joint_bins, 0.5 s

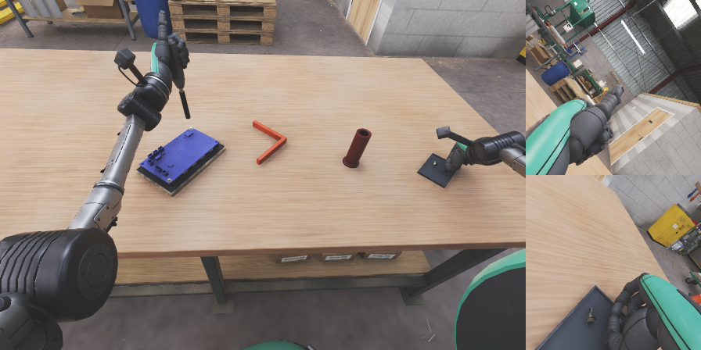R joints 1 67 2 67 41 -41 45, 434 -726 -2, 6 -8 -99, 62 -78 10, 0, tips 18 40 105, 19 54 106, 6 45 63, -10 43 56, -22 42 51. L joints 60 -14 -5 38 120 -22 -34, 768 -71 276, 34 -93 16, -92 -37 -16, 0, tips 67 -95 80, 22 -41 77, 5 -36 72, -11 -35 70, -29 -44 74. Torso joints 231. Base. Head -18 42. Camera 139 -25 518, 61 -23 -76, -31 -95 4

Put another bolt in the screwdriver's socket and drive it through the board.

115 136 139 138 133 122 131 0 128 128 128 128 128 128 128 128 128 128 128 128 128 128 128 127 129 127 130 128 128 130 1 128 128 128 128 128 128 128 128 128 128 128 128 128 128 128 128 128 128 128 128 128
